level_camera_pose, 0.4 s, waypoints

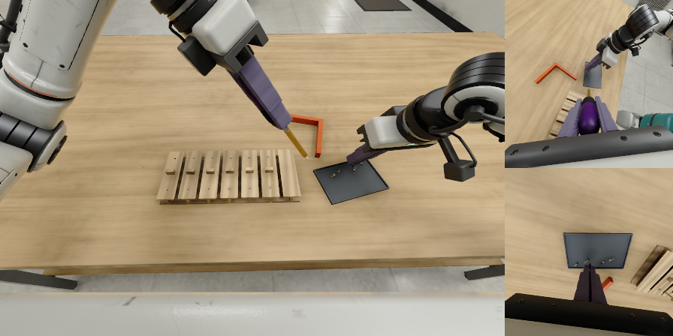R 243 387 299, -10 94 33, -99 -5 -15, 2. L 37 220 261, 55 84 0, 44 -29 -85, 31. Base. Camera 420, 0 82 58, 100 0 0
R561597325490594533401495485002 L509555315555584500544471415031 B500500500

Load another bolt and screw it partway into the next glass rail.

R560600326490592537404500473000 L509555315555583500544471415000
